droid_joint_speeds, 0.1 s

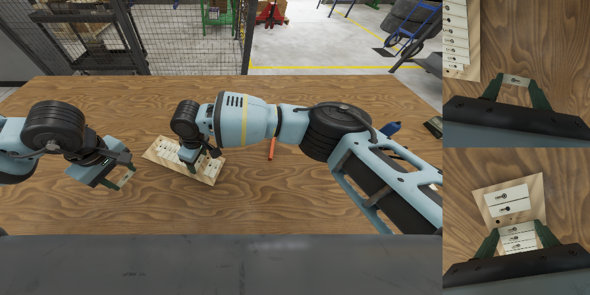R joints 109 -1 -93 81 80 -85 16, 467 82 784, 0 0 -100, -92 39 0, 72. L joints 104 68 -78 134 -97 92 -50, 378 282 851, 0 0 -100, -90 43 0, 53. Torso joints 358. Base. Head 0 55. Camera 203 0 1248, 57 0 -82, 0 -100 0

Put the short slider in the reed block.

[0.00, -0.01, 0.00, -0.04, 0.00, 0.00, -0.03, 0.38, 0.00, 0.00, 0.00, 0.00, 0.00, 0.00, 0.00, 0.55, 0.000, 0.000, 0.000, 0.00, 0.00, 0.00]
